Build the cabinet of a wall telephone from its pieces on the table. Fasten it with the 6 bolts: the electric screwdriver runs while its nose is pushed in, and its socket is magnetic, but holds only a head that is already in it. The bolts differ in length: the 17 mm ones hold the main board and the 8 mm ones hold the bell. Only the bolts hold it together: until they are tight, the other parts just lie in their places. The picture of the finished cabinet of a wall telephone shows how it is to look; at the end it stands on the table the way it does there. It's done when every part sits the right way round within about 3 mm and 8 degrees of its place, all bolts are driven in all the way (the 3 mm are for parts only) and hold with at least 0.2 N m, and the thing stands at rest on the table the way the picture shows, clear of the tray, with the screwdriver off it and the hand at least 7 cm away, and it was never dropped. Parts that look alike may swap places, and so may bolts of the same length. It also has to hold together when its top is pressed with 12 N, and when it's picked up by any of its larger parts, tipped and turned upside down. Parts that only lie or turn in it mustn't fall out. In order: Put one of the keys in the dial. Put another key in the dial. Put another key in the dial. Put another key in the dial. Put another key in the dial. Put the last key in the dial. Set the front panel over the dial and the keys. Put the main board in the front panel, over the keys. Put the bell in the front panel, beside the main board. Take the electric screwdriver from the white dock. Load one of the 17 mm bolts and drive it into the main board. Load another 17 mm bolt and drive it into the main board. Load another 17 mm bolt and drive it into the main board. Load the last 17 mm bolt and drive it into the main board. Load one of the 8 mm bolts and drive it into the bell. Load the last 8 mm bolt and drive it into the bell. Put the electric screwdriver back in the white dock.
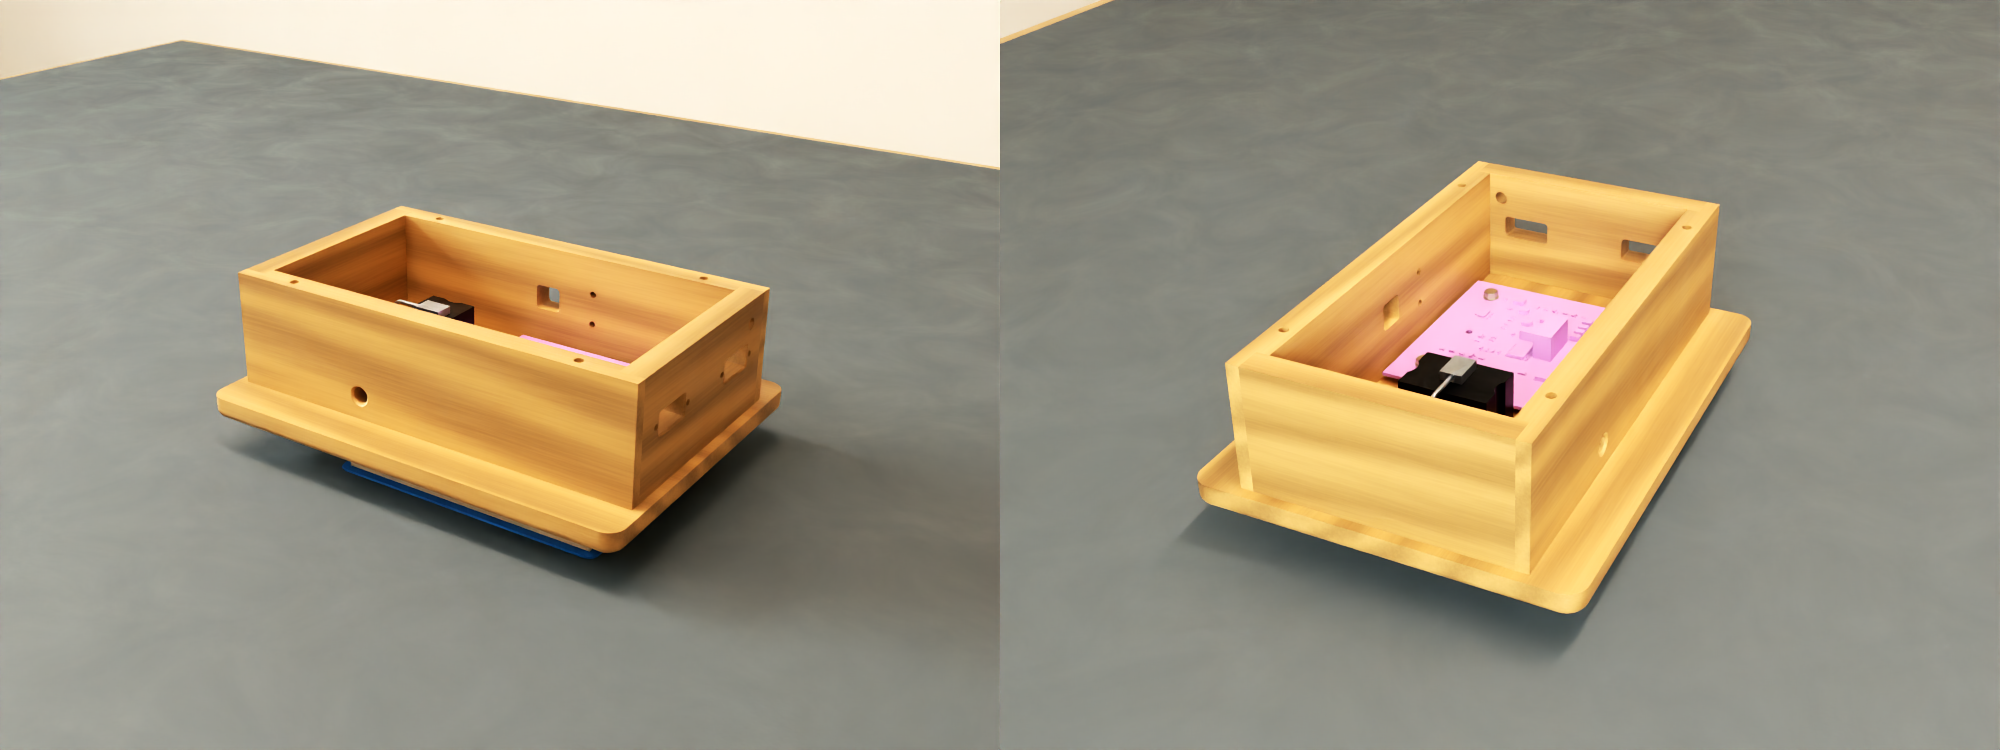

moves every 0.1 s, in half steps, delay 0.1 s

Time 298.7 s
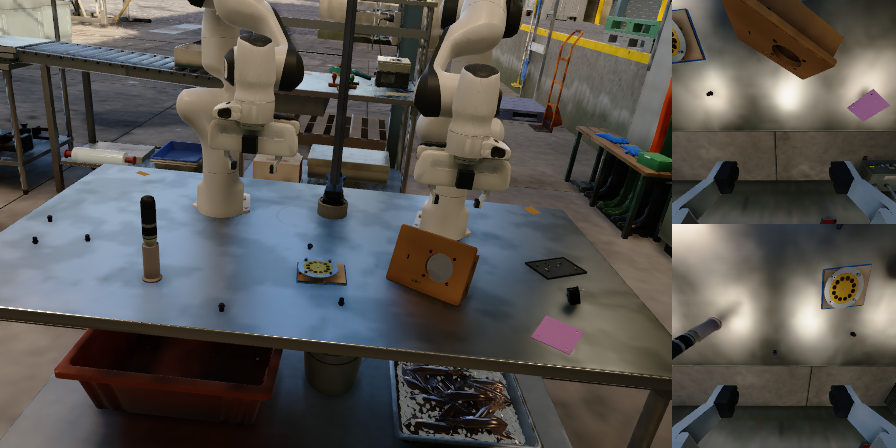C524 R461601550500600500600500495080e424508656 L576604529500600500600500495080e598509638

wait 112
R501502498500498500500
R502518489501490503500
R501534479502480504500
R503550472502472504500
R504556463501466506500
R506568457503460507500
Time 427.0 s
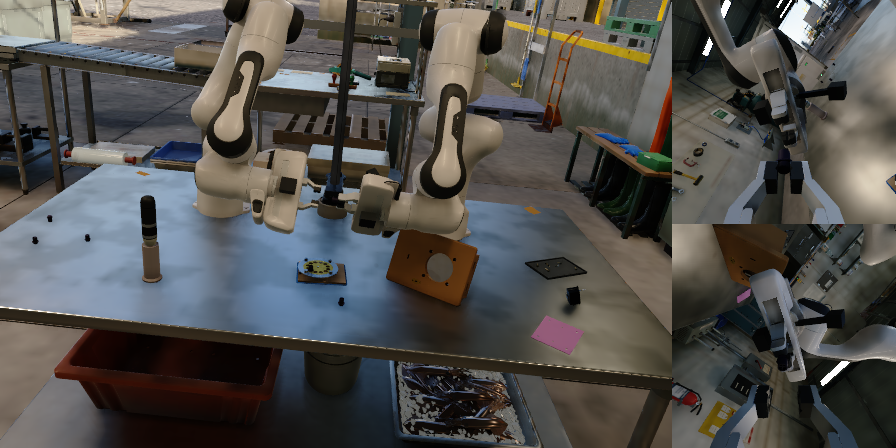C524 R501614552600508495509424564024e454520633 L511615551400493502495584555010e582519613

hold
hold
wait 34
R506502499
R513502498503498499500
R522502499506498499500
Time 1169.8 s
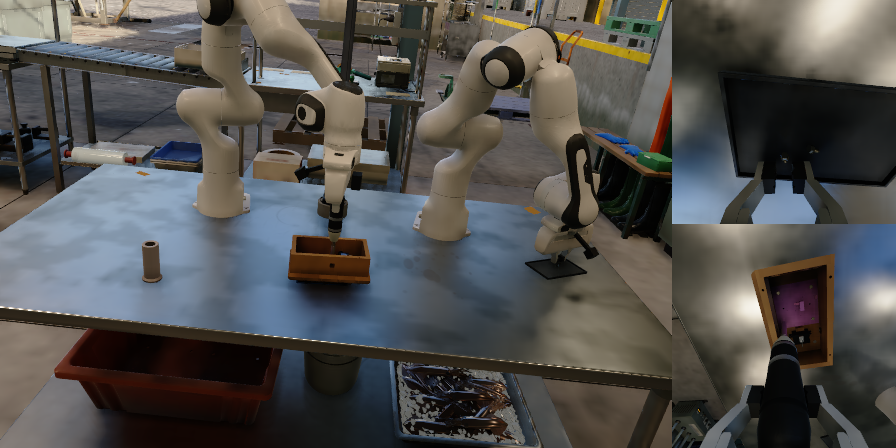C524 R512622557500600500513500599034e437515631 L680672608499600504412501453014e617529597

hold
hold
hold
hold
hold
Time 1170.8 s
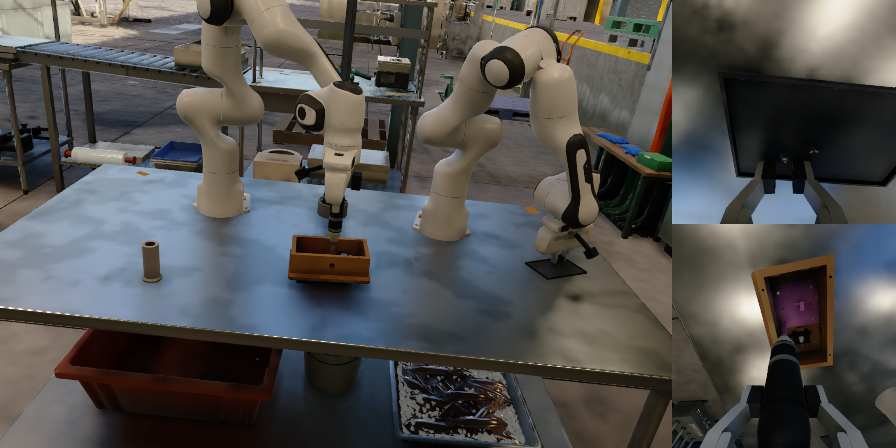C524 R512622557500600500513500599034e437515631 L680672608499600504412501453014e617529597

hold
hold
hold
R500498500501500498500
hold
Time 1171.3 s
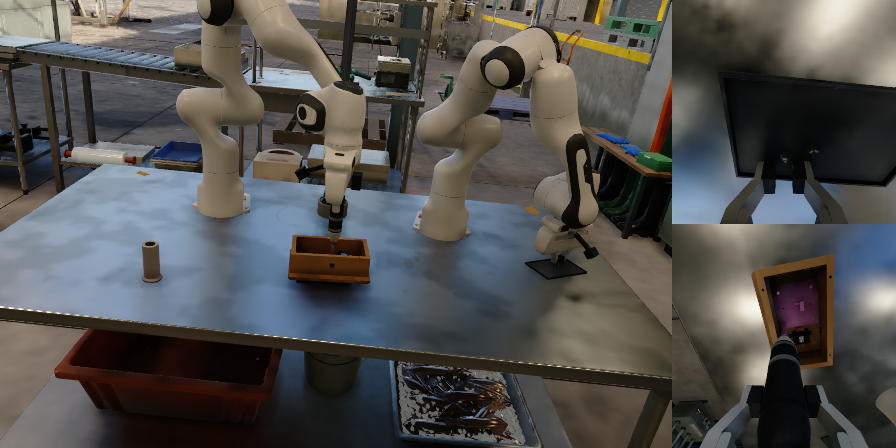C524 R512622557500600500513500599034e438515631 L680672608499600504412501453014e617529597

hold
hold
hold
hold
hold
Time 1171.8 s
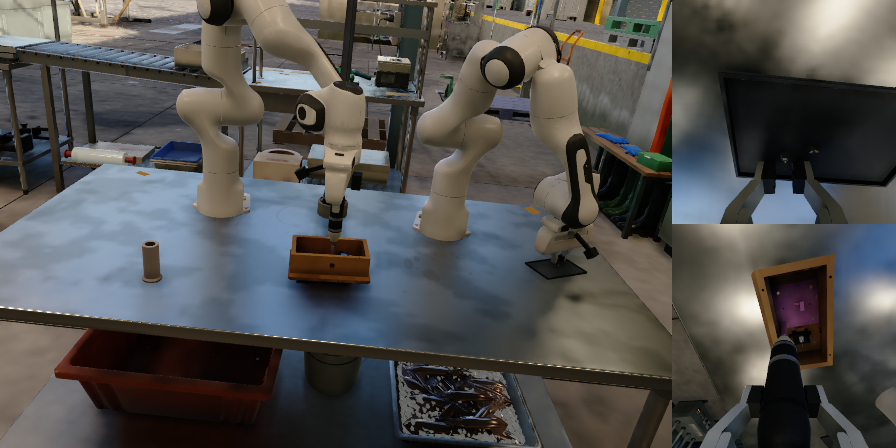C524 R512622557500600500513500599034e438515631 L680672608499600504412501453014e617529597

hold
hold
R500500500
hold
hold
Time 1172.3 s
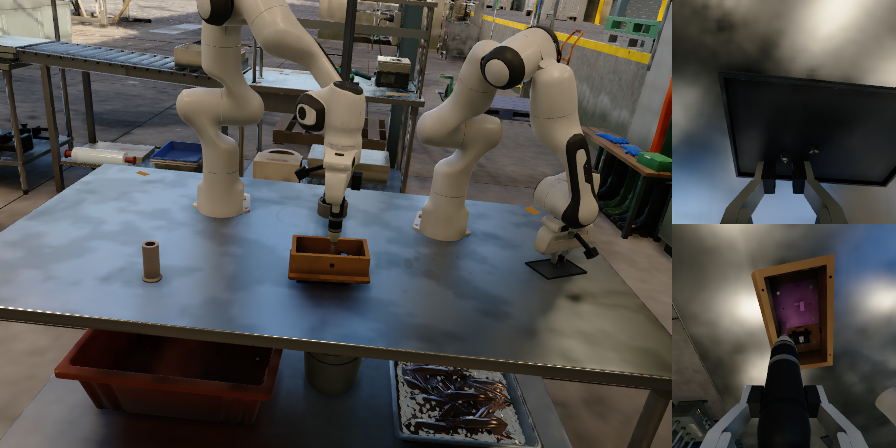C524 R512622557500600500513500599034e438515631 L680672608499600504412501453014e617529597

hold
hold
hold
hold
hold
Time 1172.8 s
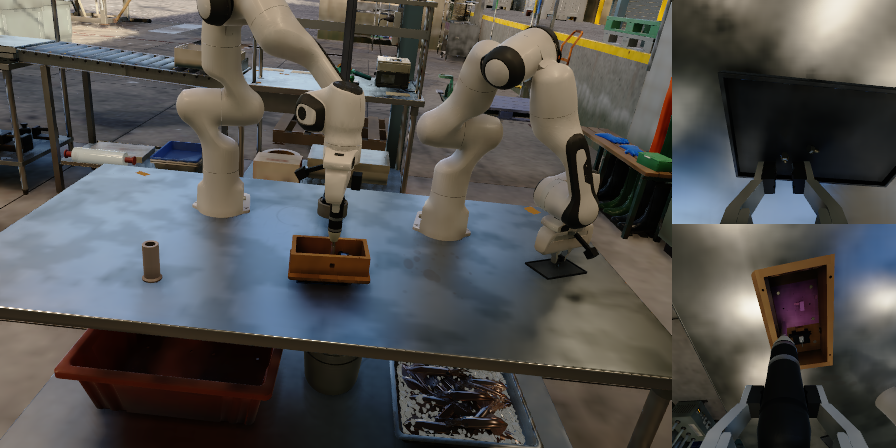C524 R512622557500600500513500599034e437515631 L680672608499600504412501453014e617529597

hold
hold
hold
hold
hold
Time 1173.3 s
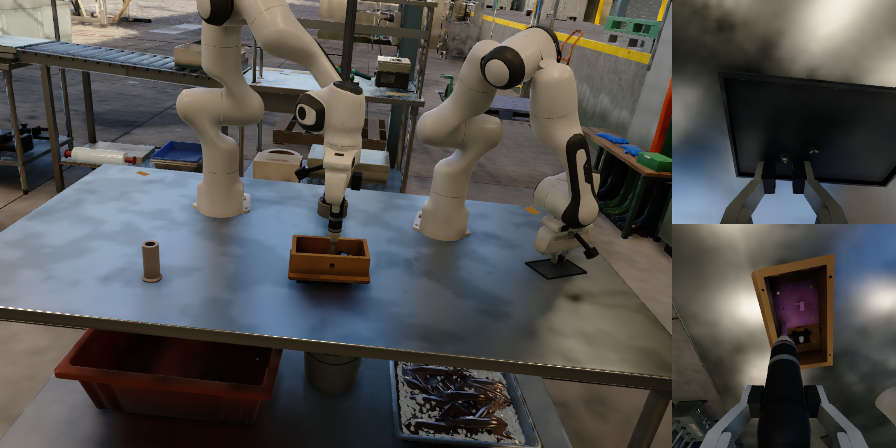C524 R512622557500600500513500599034e437515631 L680672608499600504412501453014e617529597

hold
hold
hold
hold
hold
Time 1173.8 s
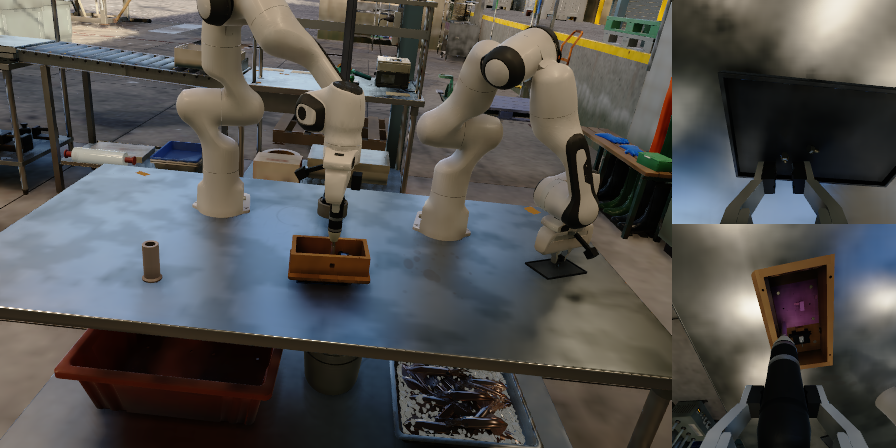C524 R512622557500600500513500599034e437515631 L680672608499600504412501453014e617529597

hold
hold
hold
hold
hold
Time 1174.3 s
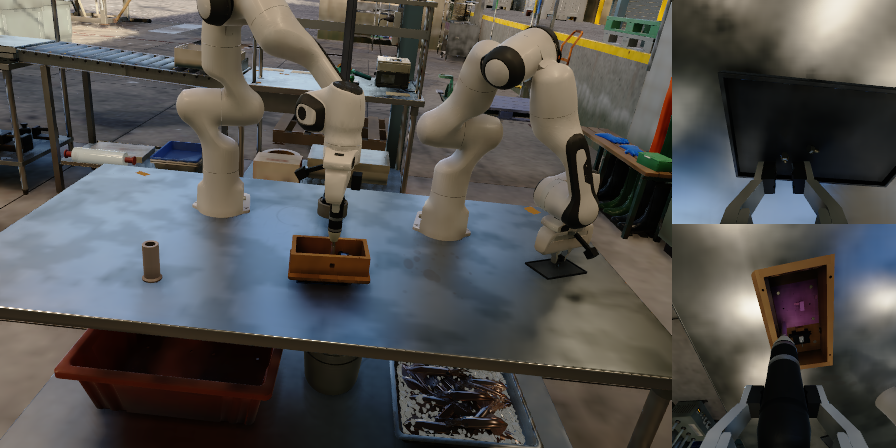C524 R512622557500600500513500599034e437515631 L680672608499600504412501453014e617529597

hold
hold
hold
hold
hold
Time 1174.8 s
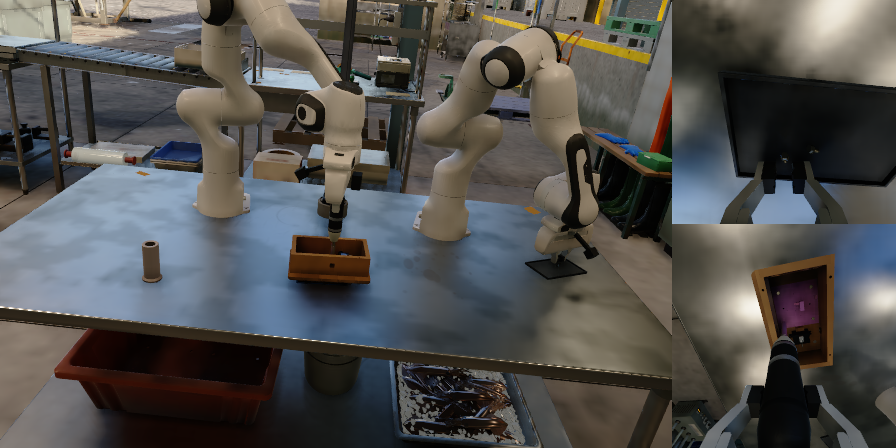C524 R512622557500600500513500599034e437515631 L680672608499600504412501453014e617529597

hold
hold
hold
hold
hold
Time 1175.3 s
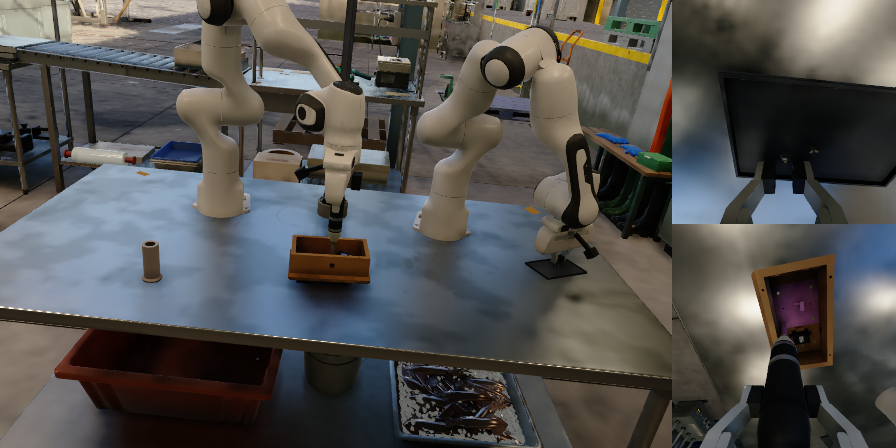C524 R512622557500600500513500599034e437515631 L680672608499600504412501453014e617529597

hold
hold
hold
hold
R500502500
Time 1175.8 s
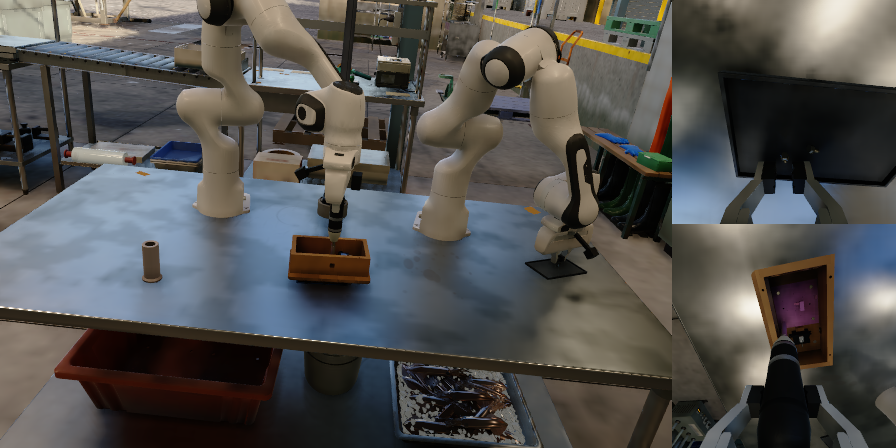C524 R512622557500600500513500599034e437515631 L680672608499600504412501453014e617529597

R500504500
R500506500
hold
hold
hold
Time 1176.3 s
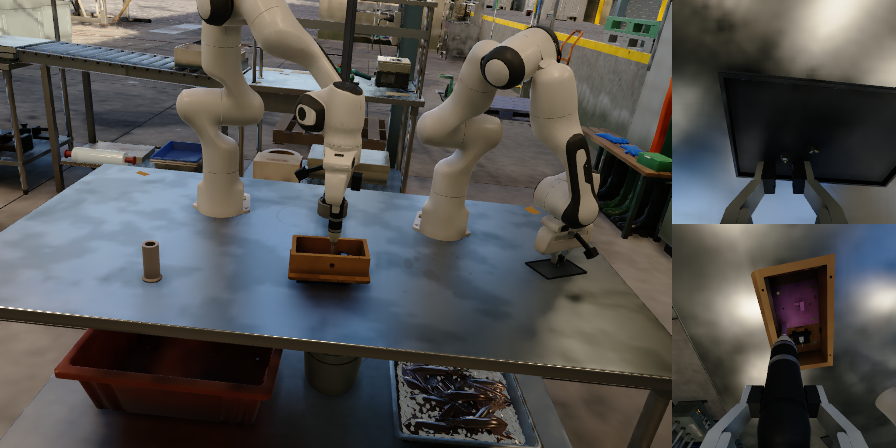C524 R512623557500600500513500599034e438515631 L680672608499600504412501453014e617529597

hold
hold
R499506502
R499508502
hold
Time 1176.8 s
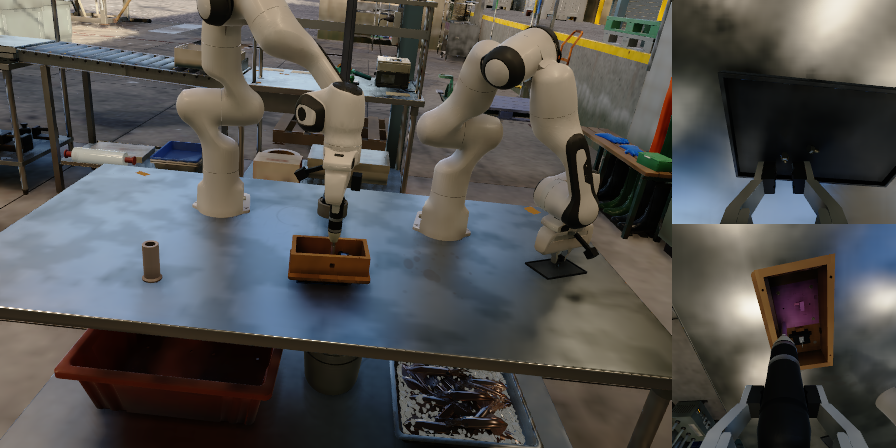C524 R512623557500600500513500599034e438515631 L680672608499600504412501453014e617529597

hold
R500508500
hold
hold
hold
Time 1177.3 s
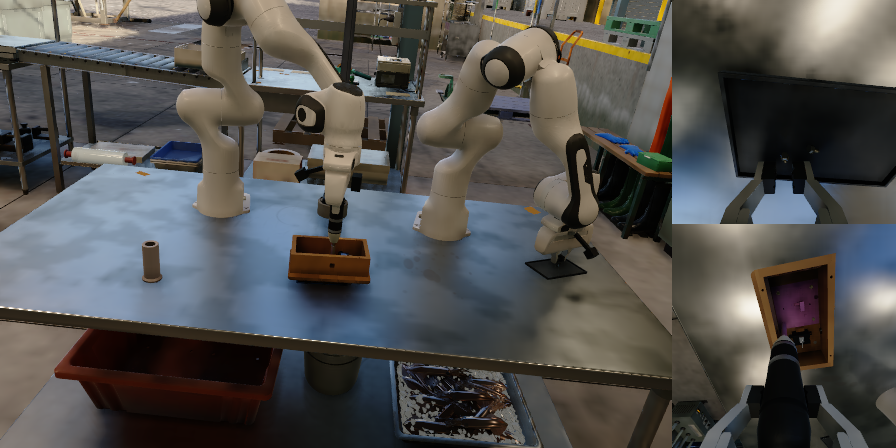C524 R512623557500600500513500599034e438515630 L680672608499600504412501453014e617529597

hold
R499508502
hold
hold
hold
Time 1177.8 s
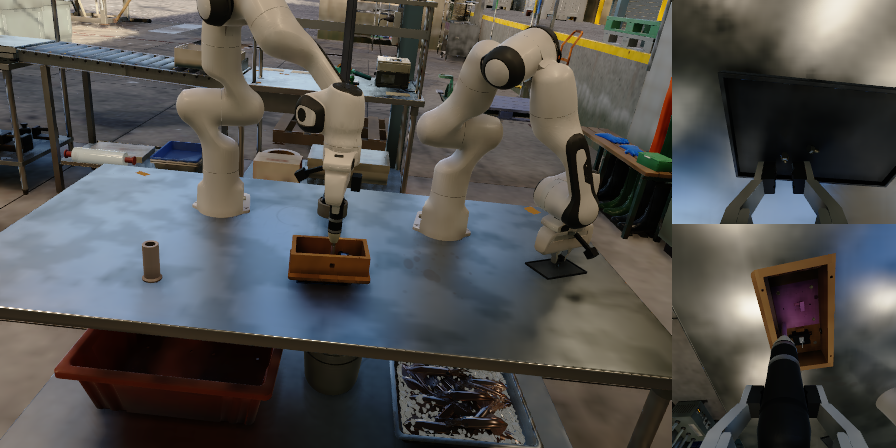C524 R512623557500600500513500599034e438515631 L680672608499600504412501453014e617529597

hold
hold
hold
hold
hold
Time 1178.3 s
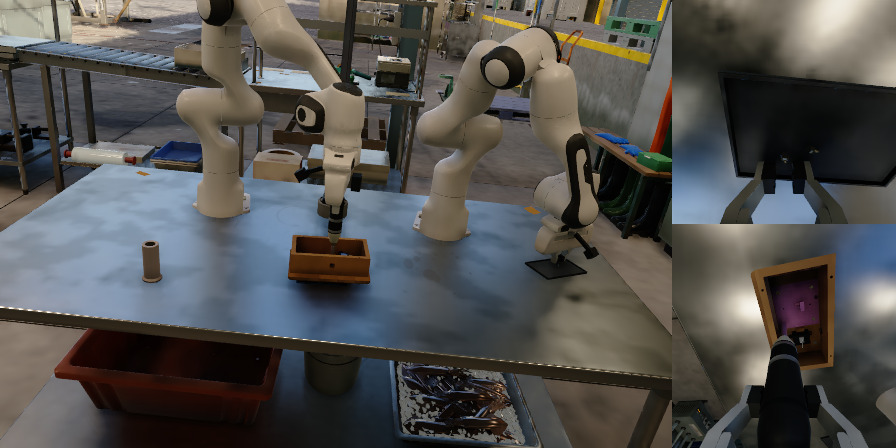C524 R512623557500600500513500599034e438515631 L680672608499600504412501453014e617529597

hold
hold
R500502500
R500498500
R499494502
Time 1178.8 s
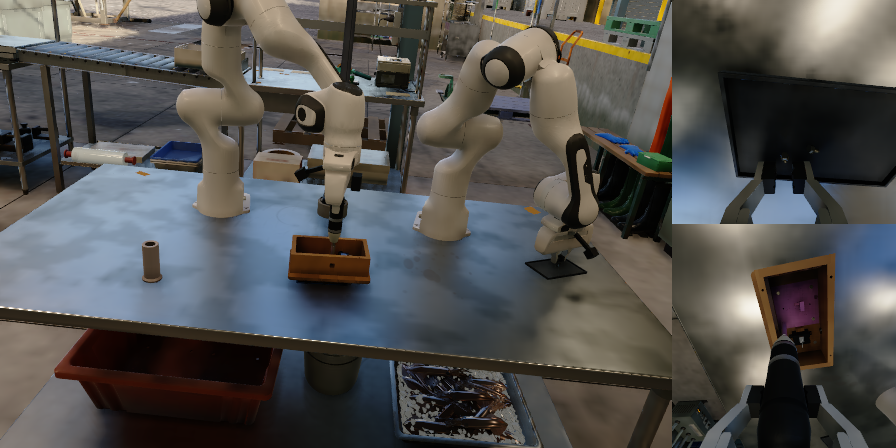C524 R512623557500600500513500599034e438515631 L680672608499600504412501453014e617529597

R499494502
R500492500
R503488499
R502486501
R502488501
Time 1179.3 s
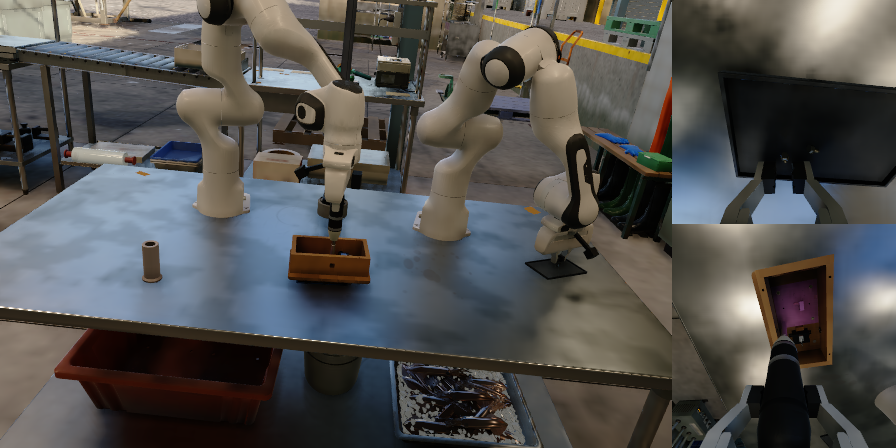C524 R512621557501600500513500599034e437514631 L680672608499600504412501453014e617529597

hold
hold
hold
hold
hold
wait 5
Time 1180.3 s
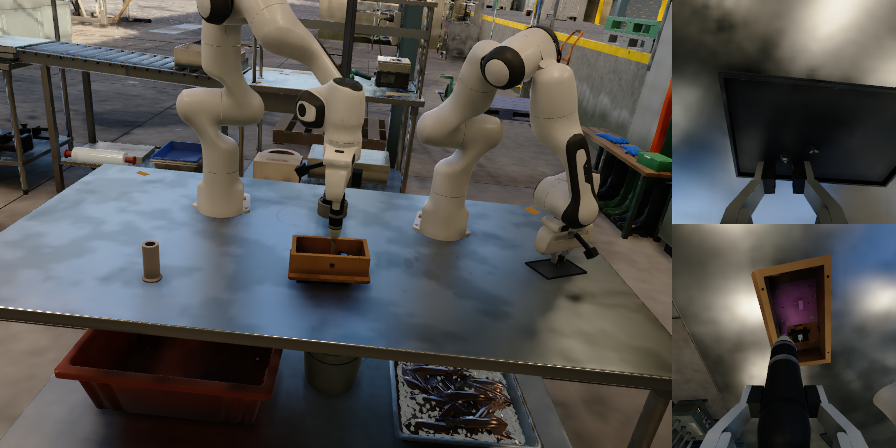C524 R512620557501600500513500599034e437514632 L680672608499600504412501453014e617529597

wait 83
L497502501
L496504502
hold
L499502502
L498502499
hold
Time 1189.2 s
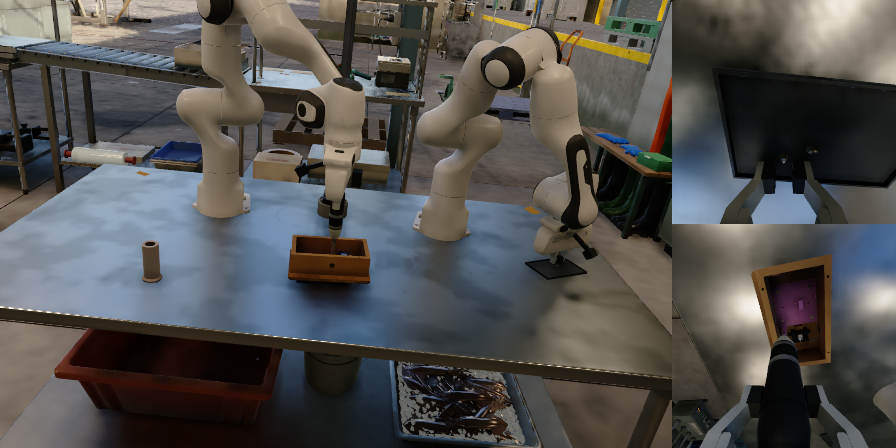C524 R512620557501600500513500599034e437514632 L680672608499600504412501453014e617529596

L500502500
hold
L500500500
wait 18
L500500500500500500495
hold
hold
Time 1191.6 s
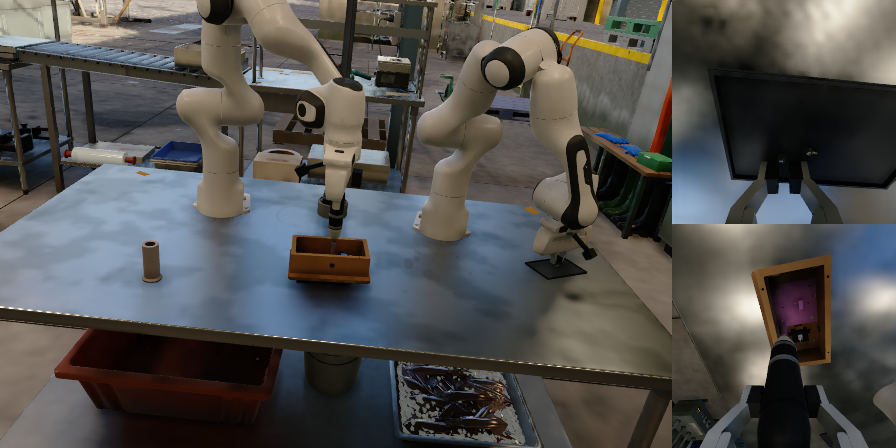C524 R512620557501600500513500599034e437514632 L680672608499600504412501453007e617530596

hold
hold
hold
hold
L500500500500500500493
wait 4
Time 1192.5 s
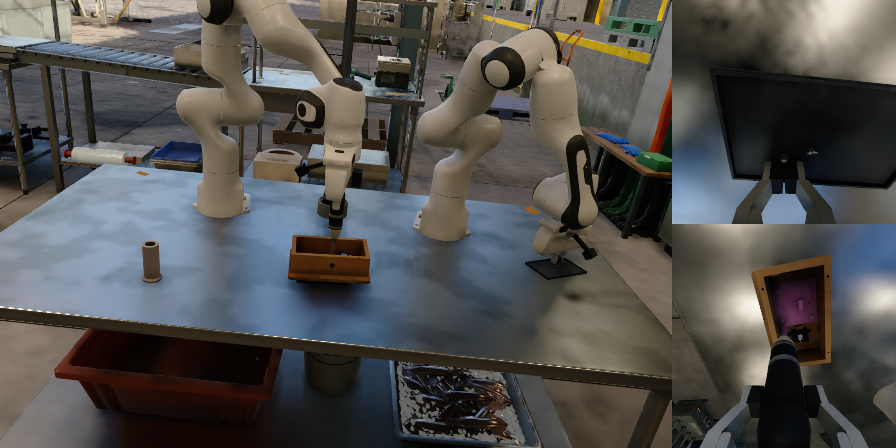C524 R512620557501600500513500599034e437514632 L680672608499600504412501453002e617530596

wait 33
R500492500 L500496500
R500476500 L500484500
R502460501 L497474498500502500500
R503450499498498499500 L493470493501510503500
R511448502498492499500 L485470486502518508500
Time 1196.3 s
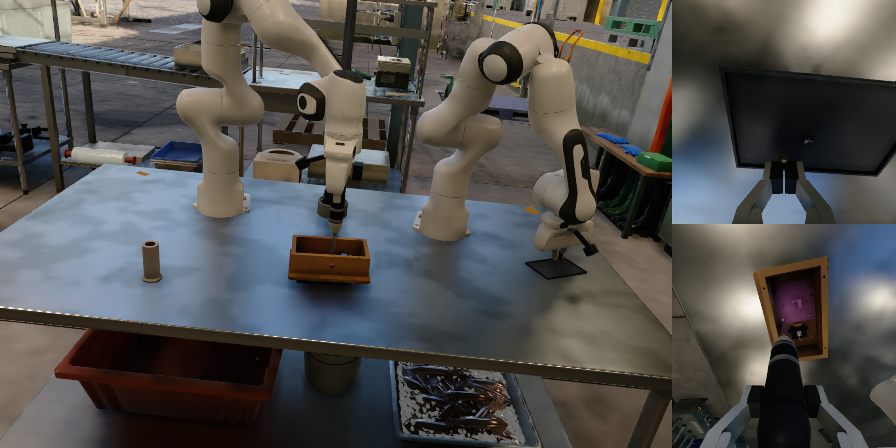C524 R512615557501600500513500599034e437513634 L679669608499600504411501454002e616527599

R527450510496486495500 L477470476503528511500
R546456521494478491500 L466474467502538515500
R564466530491468488500 L458480458502550520500
R577478536489460484500 L452484452500556523500
R591488542485454482500 L445486445498560527500
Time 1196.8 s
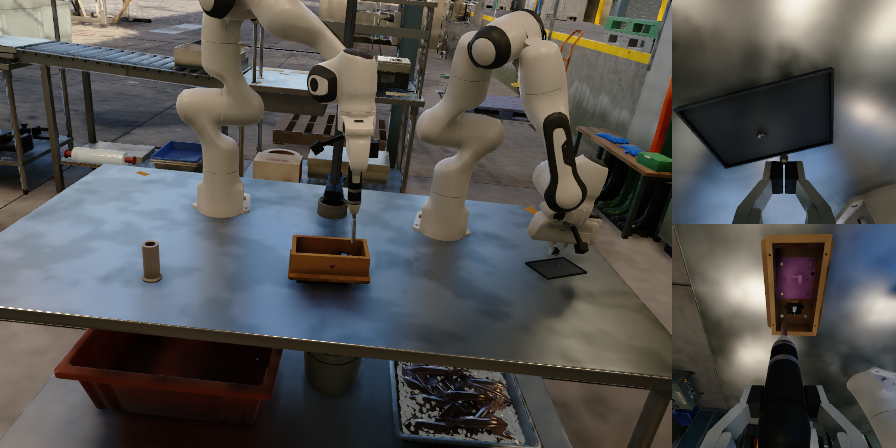C524 R523604562509599496492505600034e436512640 L671662599487599508401488488002e609520607

R598492546483452482500 L438486441495562527500
R601492546481450481500 L431486441492560528500
R600492543478450482500 L426486445491560530500
R601494541476452483500 L422488447488560530500
R600498540476454483500 L416488453485558533500
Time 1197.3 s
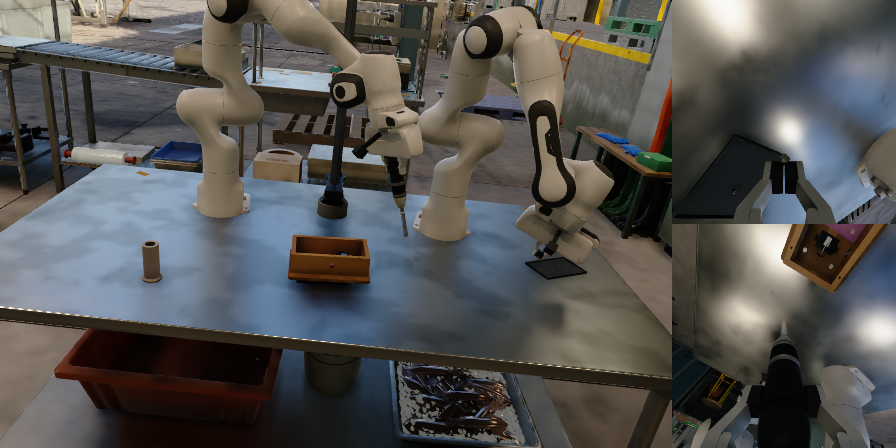C524 R550602574529595487451526583034e441513638 L652658584468593516418465545002e607516613

R588504536479460485500 L413484458482556533500
R575508527482468487500 L410482463481554535500
R558510520485476491500 L406486470478554536500
R542512512490484494500 L404488476476552535500
R526514504496492495500 L401484481473550535500
